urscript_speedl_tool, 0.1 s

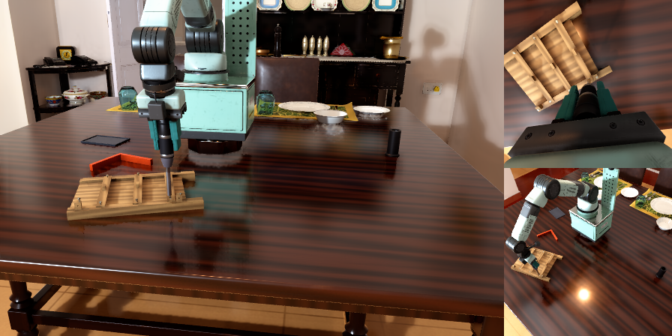R -190 266 930, 3 98 20, 99 -1 -11, 34. Camera 429, 0 33 94, 100 -1 0

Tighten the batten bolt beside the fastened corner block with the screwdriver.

speedl(in_tool([0.000, -0.001, 0.006, 0.00, 0.00, 0.00]), a=5)
rq_move(189)
